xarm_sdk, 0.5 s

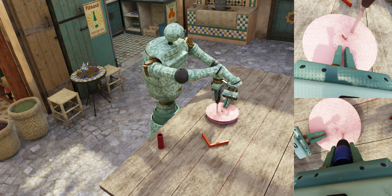R 512 -57 178, 1 0 -100, -1 -100 0, 37. L 538 31 52, -2 -82 -57, -100 1 1, 8. Base. Camera 1136 -1468 1173, -57 62 -54, 78 62 -11
right.set_servo_cartesian([512.5, -56.5, 177.7, -179.7, -0.5, -0.8])
right.set_gripper_position(287)
left.set_servo_cartesian([538.2, 31.2, 52.2, 179.4, -55.3, -90.4])
left.set_gripper_position(64)
base.move(0.0, 0.0, 0.0)

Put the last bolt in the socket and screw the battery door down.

right.set_servo_cartesian([512.0, -55.5, 186.5, -179.7, -0.1, -0.8])
right.set_gripper_position(157)
left.set_servo_cartesian([538.4, 31.2, 50.7, 179.3, -55.0, -90.3])
left.set_gripper_position(70)
